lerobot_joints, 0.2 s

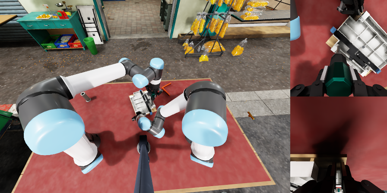R joints 63 24 136 187 115 39, 259 36 33, 55 18 -81, -31 95 0, 8. L joints 48 14 91 103 90 18, 346 -96 236, -2 1 -100, 50 87 0, 33. Camera -89 -5 852, 56 -4 -83, -6 -100 0
{"right_j1.pos": 62.5, "right_j2.pos": 24.2, "right_j3.pos": 135.7, "right_j4.pos": 186.7, "right_j5.pos": 114.6, "right_j6.pos": 38.5, "right_grip.pos": 9, "left_j1.pos": 47.9, "left_j2.pos": 13.9, "left_j3.pos": 90.5, "left_j4.pos": 102.9, "left_j5.pos": 90.2, "left_j6.pos": 18.1, "left_grip.pos": 39}

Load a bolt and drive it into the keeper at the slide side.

{"right_j1.pos": 62.4, "right_j2.pos": 24.9, "right_j3.pos": 135.6, "right_j4.pos": 187.0, "right_j5.pos": 114.6, "right_j6.pos": 38.4, "right_grip.pos": 11, "left_j1.pos": 47.8, "left_j2.pos": 14.0, "left_j3.pos": 90.5, "left_j4.pos": 102.9, "left_j5.pos": 89.8, "left_j6.pos": 18.0, "left_grip.pos": 0}
